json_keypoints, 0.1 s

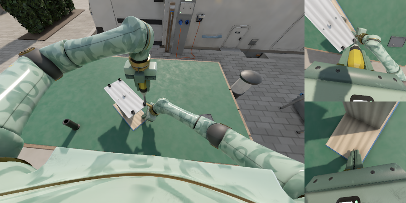R 406 96 21, 0 57 -82, 100 0 0, 2. L 403 74 333, 1 -1 -100, 1 -100 1, 33. Base. Head 5 57. Camera 112 7 676, 54 5 -84, 9 -100 0
{"right": {"points": [405.9, 27.2, 119.9, 394.9, 95.5, 21.3, 416.6, 95.6, 21.3]}, "left": {"points": [402.4, 74.8, 452.9, 403.6, 47.6, 333.1, 403.3, 100.4, 332.8]}, "base": [0.0, 0.0, 0.000], "head": [0.094, 0.991]}

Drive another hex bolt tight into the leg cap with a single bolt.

{"right": {"points": [405.7, 27.1, 118.0, 395.4, 95.2, 19.2, 415.8, 95.2, 19.2]}, "left": {"points": [402.6, 74.9, 451.5, 403.2, 64.5, 331.5, 403.1, 84.5, 331.5]}, "base": [-0.1, -0.1, 0.000]}
